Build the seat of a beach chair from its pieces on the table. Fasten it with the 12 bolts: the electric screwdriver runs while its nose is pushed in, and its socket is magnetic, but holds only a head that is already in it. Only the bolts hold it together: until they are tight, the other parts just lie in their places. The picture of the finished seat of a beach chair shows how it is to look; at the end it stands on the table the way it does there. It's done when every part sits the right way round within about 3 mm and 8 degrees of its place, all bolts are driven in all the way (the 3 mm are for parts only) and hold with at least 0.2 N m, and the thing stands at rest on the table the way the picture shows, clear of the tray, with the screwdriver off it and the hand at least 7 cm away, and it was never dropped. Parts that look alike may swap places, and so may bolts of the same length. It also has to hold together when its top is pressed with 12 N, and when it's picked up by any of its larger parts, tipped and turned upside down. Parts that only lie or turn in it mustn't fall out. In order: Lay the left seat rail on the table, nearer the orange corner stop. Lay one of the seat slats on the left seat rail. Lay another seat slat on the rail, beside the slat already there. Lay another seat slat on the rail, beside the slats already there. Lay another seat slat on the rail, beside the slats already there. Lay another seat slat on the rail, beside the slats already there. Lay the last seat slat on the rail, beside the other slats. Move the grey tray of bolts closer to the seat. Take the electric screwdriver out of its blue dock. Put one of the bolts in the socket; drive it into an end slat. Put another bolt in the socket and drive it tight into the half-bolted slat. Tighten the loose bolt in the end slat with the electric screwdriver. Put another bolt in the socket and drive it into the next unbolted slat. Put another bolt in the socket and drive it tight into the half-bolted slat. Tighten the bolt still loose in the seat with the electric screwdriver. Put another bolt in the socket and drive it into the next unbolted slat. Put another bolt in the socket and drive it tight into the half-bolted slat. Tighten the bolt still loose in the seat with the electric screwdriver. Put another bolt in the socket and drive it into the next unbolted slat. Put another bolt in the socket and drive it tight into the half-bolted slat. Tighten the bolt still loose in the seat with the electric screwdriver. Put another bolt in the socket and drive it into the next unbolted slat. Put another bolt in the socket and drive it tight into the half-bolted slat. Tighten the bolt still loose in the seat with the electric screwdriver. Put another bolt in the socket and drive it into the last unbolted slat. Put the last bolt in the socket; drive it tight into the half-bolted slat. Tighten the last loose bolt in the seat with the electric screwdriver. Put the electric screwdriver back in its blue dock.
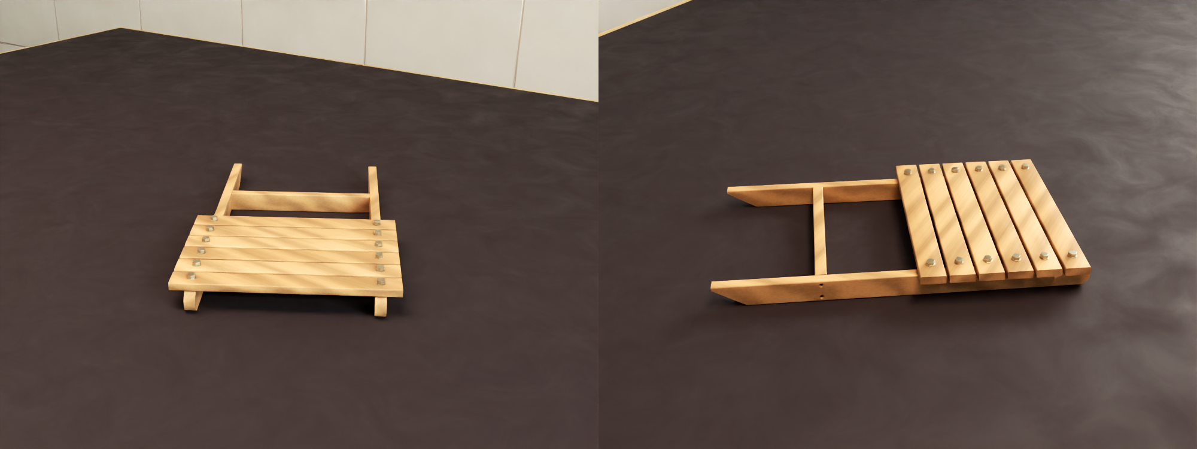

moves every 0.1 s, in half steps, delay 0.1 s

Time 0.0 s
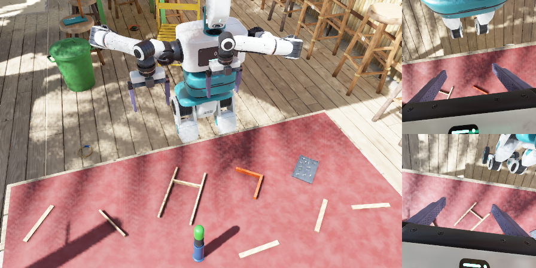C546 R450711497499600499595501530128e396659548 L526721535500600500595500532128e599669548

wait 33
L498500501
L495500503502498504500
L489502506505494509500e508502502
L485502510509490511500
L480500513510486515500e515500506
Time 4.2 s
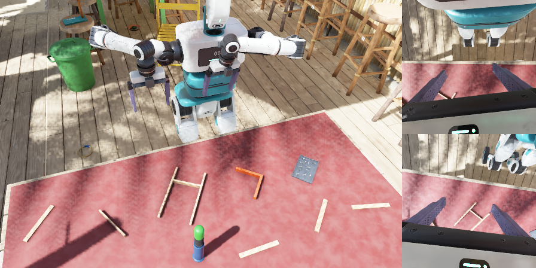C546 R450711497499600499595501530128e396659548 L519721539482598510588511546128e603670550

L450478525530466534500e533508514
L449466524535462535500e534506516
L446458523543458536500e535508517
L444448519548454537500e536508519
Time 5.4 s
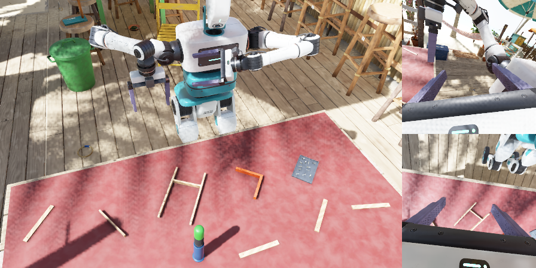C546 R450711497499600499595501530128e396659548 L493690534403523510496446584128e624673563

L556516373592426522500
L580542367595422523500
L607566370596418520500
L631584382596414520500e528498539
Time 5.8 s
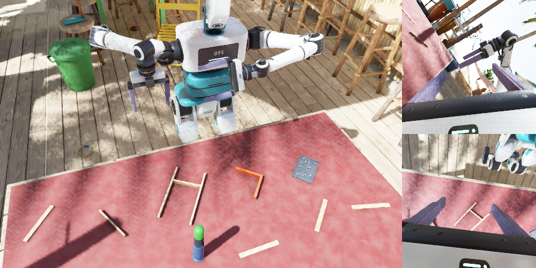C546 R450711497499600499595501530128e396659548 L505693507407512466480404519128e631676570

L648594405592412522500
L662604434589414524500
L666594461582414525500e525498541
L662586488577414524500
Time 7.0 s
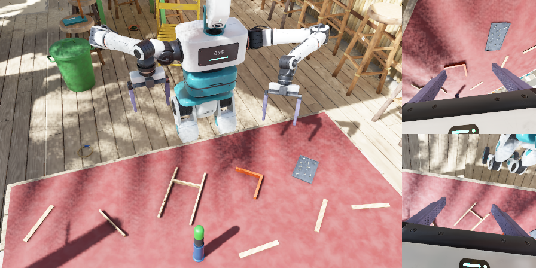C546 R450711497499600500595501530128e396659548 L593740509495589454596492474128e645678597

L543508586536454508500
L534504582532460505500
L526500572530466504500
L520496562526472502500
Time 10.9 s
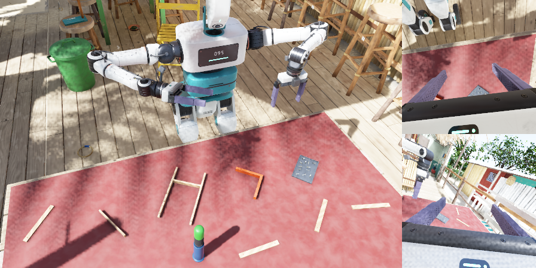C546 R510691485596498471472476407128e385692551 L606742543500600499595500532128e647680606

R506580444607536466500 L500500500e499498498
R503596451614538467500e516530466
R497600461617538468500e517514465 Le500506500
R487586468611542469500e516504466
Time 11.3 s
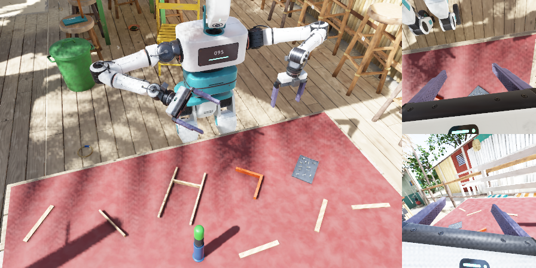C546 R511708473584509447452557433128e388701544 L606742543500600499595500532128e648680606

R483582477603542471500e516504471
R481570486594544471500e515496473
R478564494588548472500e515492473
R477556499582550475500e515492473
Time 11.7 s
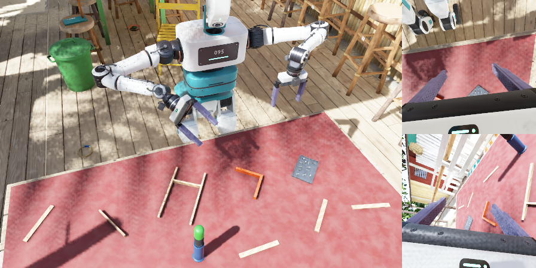C546 R509725469571538441461591512128e392701538 L606741543500600499595500532128e648679606

R475550505577550478500e514488476
R475546514572550481500e514486476
R473544522567552486500e515482478
R472538527565554489500 Le499502498
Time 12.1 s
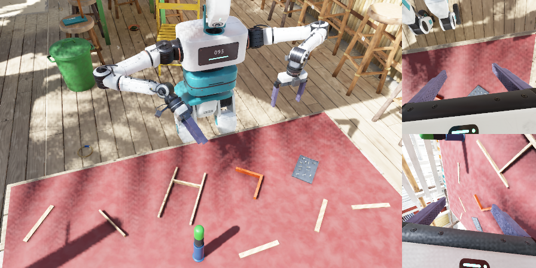C546 R504736470557562447492569572128e395699533 L606742543500600499595500532128e648680606

R470532533560554492500e514478481
R467530536555554497500e514470483 Le499504498
R466520537550552500500e512470484
R465518540546552504500e513480486 L500500500501500502500e498508501
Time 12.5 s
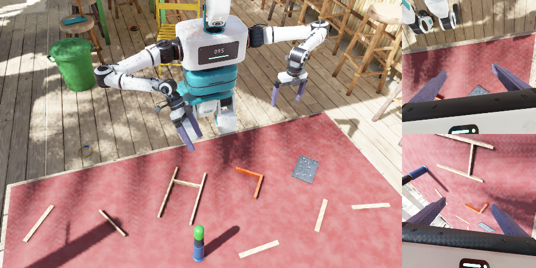C546 R497744477542582460530529591128e398694529 L606741543501600499595500532128e648679606

R465510540540550506500e513474486
R464504538536548508500 Le499504498
R466500537534546508500e511474491
R466500537531542510500
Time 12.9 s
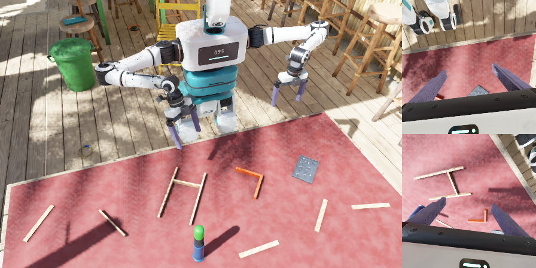C546 R489746485526593475563504578128e400690526 L606741543500600499595500532128e648679606

R468492533525538512500e509472495 L500498500
R470492533520536512500
R473492529517532511500e507480496
R475492525516528512500
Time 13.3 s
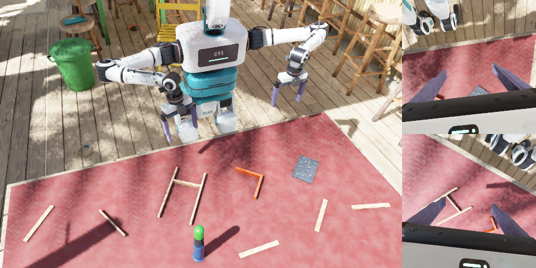C546 R481745492512599488584497555128e402685525 L606741543500600499595500532128e647681606

R478490521513524511500
R481492520511520508500e504486500
R485492515508516507500
R488494511506512506500
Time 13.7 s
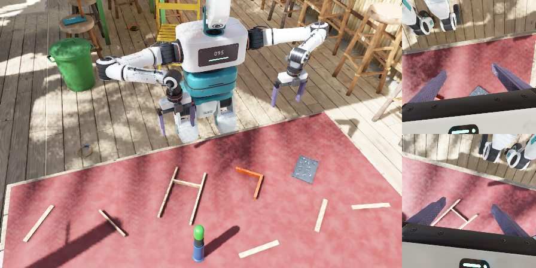C546 R476743497503600496593499537128e403682525 L606742543500600499595500532128e647680606

R493496508505508504500
R496498505
R498500501500502500500
hold
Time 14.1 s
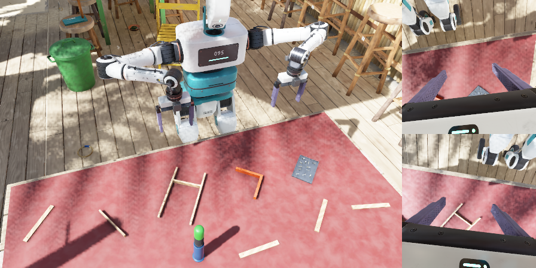C546 R474742499499600500595501531128e403681525 L606742543500600499595500532128e647680606

hold
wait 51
B500500498
R496500502 L498500496 B500500493
R489500504500502500500 L492500490500504500500 B500500486
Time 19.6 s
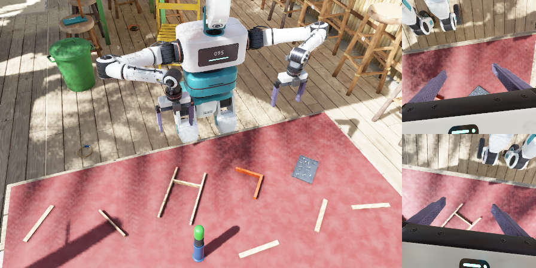C546 R474743499500600499595501530128e403681525 L606742543500600499595500532128e647680606

R481500506500506500500 L487500484500506500500 B500500478
R477500508500506500500 L484500479500506500500 B500500470
R476500511500506500500 L482500480500506500500 B500500463
R475500514500506500500 L482500480500506500500 B500500457
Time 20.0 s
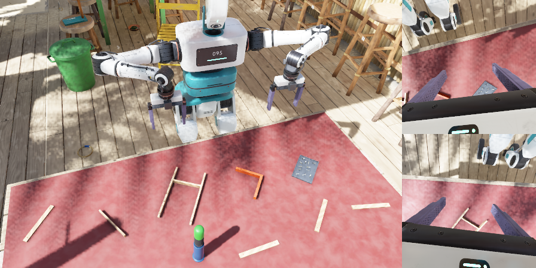C546 R464743503499600499598501521128e395682535 L599742534500600499598501522128e646679593

R477500513500506500500 L481500483499506498500 B500500451
R479500512500506500500 L482500485499506498500 B500500444
R482500512500506500500 L482500485500506500500 B500500439
R483500514501506502500 L483500486500506500500 B500500434
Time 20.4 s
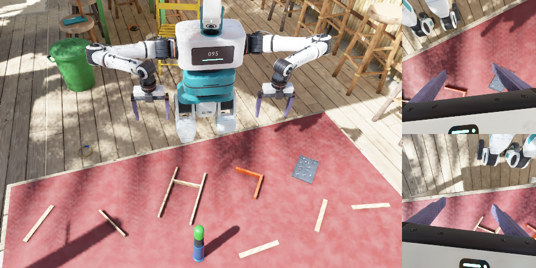C546 R444742514500600499600500501128e382685559 L582742518500600499600500503128e639678568

R484500513501504502500 L485500490500504500500 B500500430
R488500511500504500500 L484500493500504500500 B500500426
R490500510500504500500 L485500494498504501500 B500500423
R492500511 L488500495498504501500 B500500421
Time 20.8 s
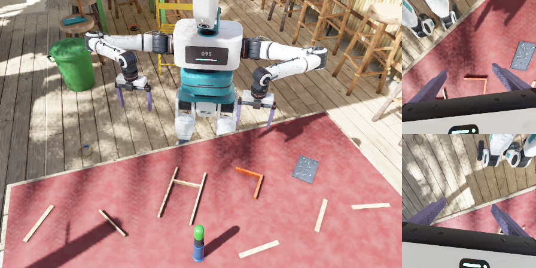C546 R422743534499600499597501476128e373686592 L557742503500600500597500477128e624677538

R496500509500502500500 L491500496 B500500419
R497500506 L494498497 B500500418
R497500504502502499500 L496498500 B500500418
L498500501500502500500 B500500419
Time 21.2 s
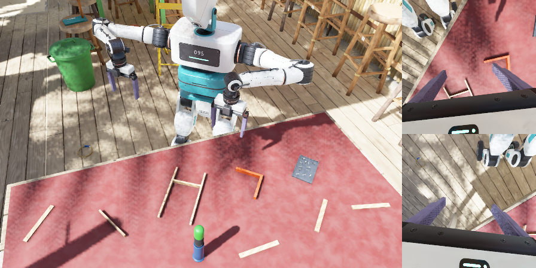C546 R405743561499600499587500451128e373688629 L528742495500600500588500452128e601677511

B500500420
R502500499 L503500501 B500500422
R501500497501498502500 L504500500500498500500 B500500425
R501500493 L508500498 B500500428
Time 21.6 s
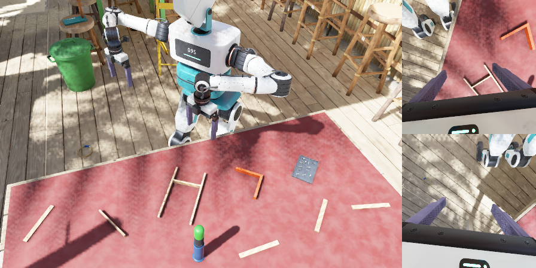C546 R397743588500600500572500431128e382688662 L499742494500600500573500432128e574677492

R500500488500498500500 L510500497498496501500 B500500431
R502500487500496500500 L512500498 B500500436
R501500486500496500500 L514500497500496500500 B500500442
R499500482500496500500 L518500495500496500500 B500500447
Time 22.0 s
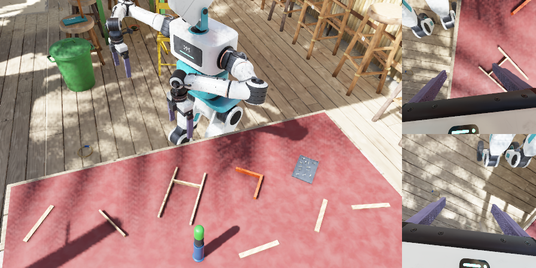C546 R395743611499600500558501418128e395687686 L476742499499600499559500419128e550677481

R498500480500496500500 L519500494500496500500 B500500453
R497498479500496500500 L520500491500494500500e523498501 B500500460
R496498477500494500500 L520500491500494500500 B500500467
R496500477500494500500 L522500490500494500500 B500500473
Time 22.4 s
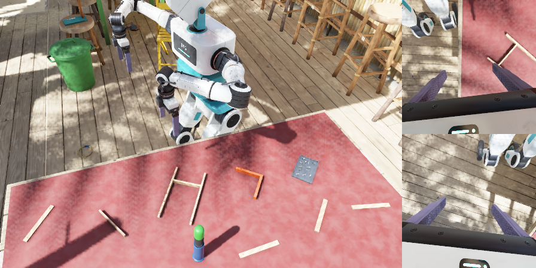C546 R396742624499600500548501412128e405685698 L464742503500600499549500413128e535678477

R496500477500494500500 L524500489500494500500 B500500481
R497500474500494500500e486484478 L524500489500494500500 B500500489
R496500472500494500500 L524500489502494499500 B501500496
R495500475500494500500 L521500488502494499500 B508500499
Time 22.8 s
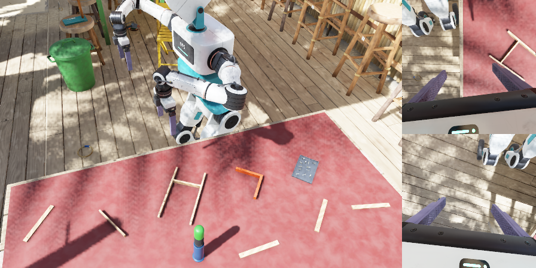C546 R396743626500600501547501412128e408682700 L463741504499600499548500412128e533679475

R498500480500494500500 L518500490500496500500 B519500500
R496502489 L508502493500498500500 B532500500
R496502493 L503502496 B543500500
L499502498 B552500500
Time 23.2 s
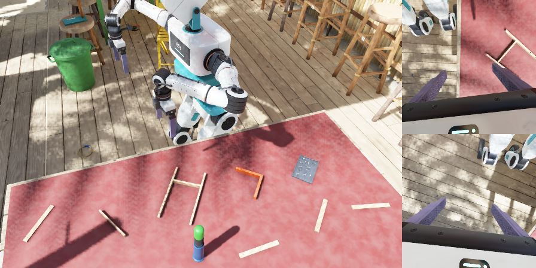C546 R389742618499600501550501413128e399680693 L460741498499600500551500414128e530680471

B558500500
B562500500
B562500500
L500500500500498500500 B559500500
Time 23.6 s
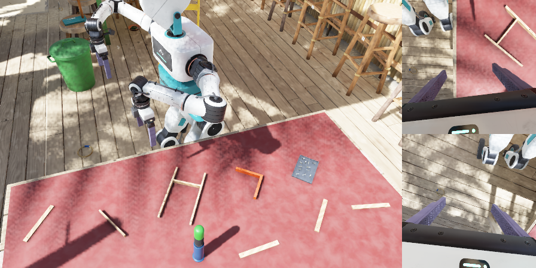C546 R367742605499600501550501413128e377680680 L439742485499600500551500414128e509680458

B554500500
L501500502500500500500 B546500500
B536500500
L503498501 B525500500
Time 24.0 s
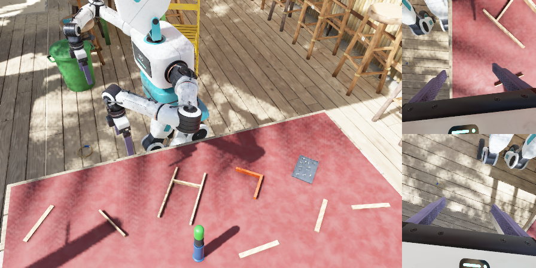C546 R346743592500600501550501413128e356680667 L418742473500600500551500414128e488680446

B513500500
B503500502
R501500497498498501500 L506498499 B499500507
R499500487498496501500 L513500495500496500500 B499500515
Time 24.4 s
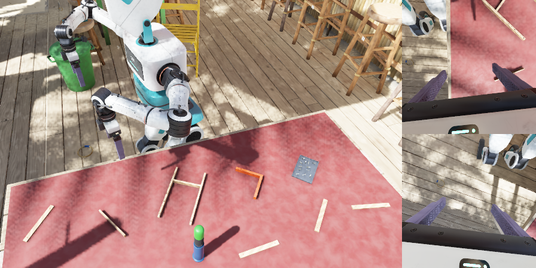C546 R340743588500600501550501413128e350680663 L412742469500600500551500414128e482680442

R497500479500494500500 L518502492500494500500 B500500523
R497500474502494499500 L522502490500494500500 B501500530
R499500473500494500500 L525500491500494500500 B501500537
R499500473500494500500 L524498494500494500500 B500500543
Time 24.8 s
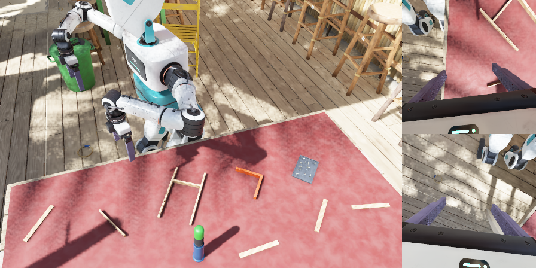C546 R340743577500600501559501419128e343679653 L423742466500600500560500420128e495682445

R502498474501494502500 L524498494500494500500 B500500550
R504498477498494501500 L525500495500494500500 B500500556
R504500477498494501500 L523502496500494500500 B500500561
R503500480500494500500 L520500498 B500500565
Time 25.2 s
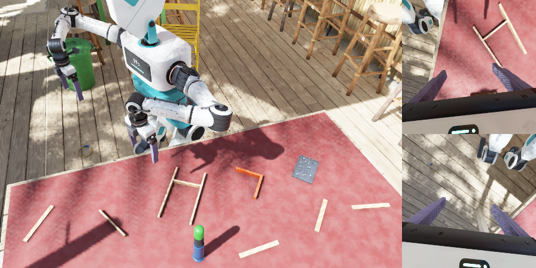C546 R342742554499600500574501432128e332678629 L446742461499600500574500433128e521684454

R504500482500496500500 L518500499500496500500 B500500570
R505500484500496500500 L516500500500496500500 B500500573
R507500487e502490487 L514500501499496498500 B500500576
R506500490498498501500 L513500502499496498500 B500500579
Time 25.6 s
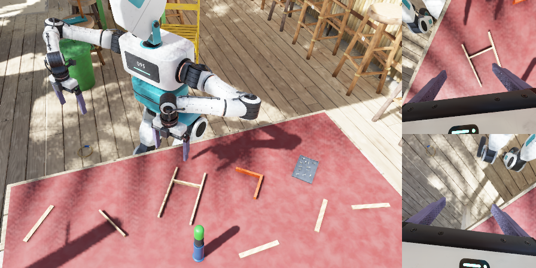C546 R351742526499600500588501453128e324677597 L474742462499600500588501453128e549686473

R504500491498498501500 L511500503 B500500581
R505500493500498500500 L509500504500498500500 B500500582
R502500495500498500500 L505500502 B500500582
R501500497 L503500501 B500500581
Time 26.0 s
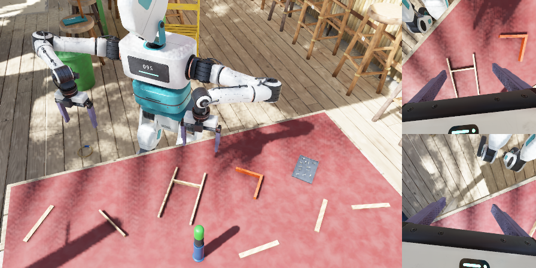C546 R368743500499600500597501477128e324676562 L504742472500600499598500479128e573687501

R500500500 B500500580
R499500503 L497500499 B500500579
R497500504 L496500497 B500500576
R493500504500502500500 L495500496502502499500 B500500573
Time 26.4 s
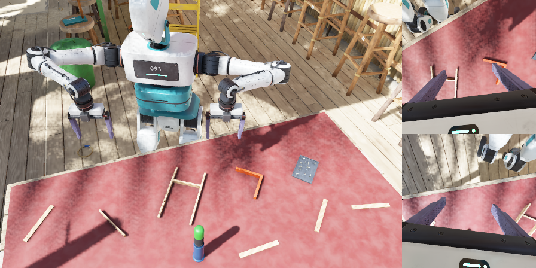C546 R390743481499600500600501503128e332676529 L529742487500600499600500504128e588687533

R491500505 L492500493 B500500569
R489500506500504500500 L491500491500502500500 B500500565
R488500507 L491500491500504500500 B500500560
R485500506499504498500 L489500488500504500500 B500500555
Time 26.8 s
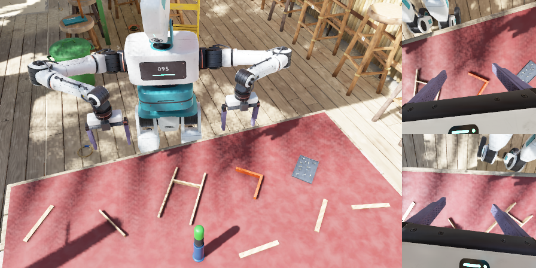C546 R410743470499600500597501522128e343676505 L545742503500600499597500524128e594686560

R482500508499504498500 L488500486500504500500 B500500549
R480500509500506500500 L489498483500506500500 B500500542
R479500507500506500500 L488498482500506500500 B500500536
R478500505500506500500 L487500480500506500500 B500500529
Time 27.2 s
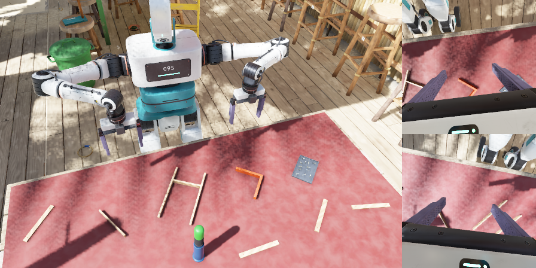C546 R423742465500600500594500534128e352678491 L553742514500600500594500535128e594685577

R476500506500506500500 L487500480500506500500 B500500521
R475500509500506500500 L486500478500506500500 B500500514
R475500509500506500500 L485500476500506500500e495484475 B500500507
R476500506500506500500 L486500478500506500500 B506500502
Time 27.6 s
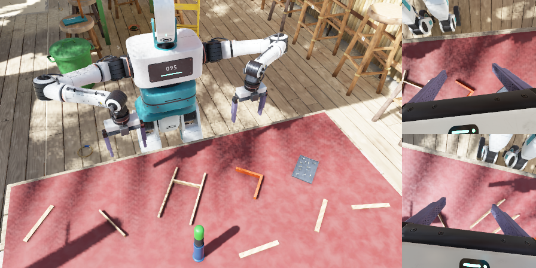C546 R426742464500600499593500536128e353679487 L555742517500600500593500537128e593683581

R478500505500506500500 L489500483500506500500 B519500500
R488502502 L492502486 B531500499
R497504499 L498504488500502500500 B534500500
B526500500
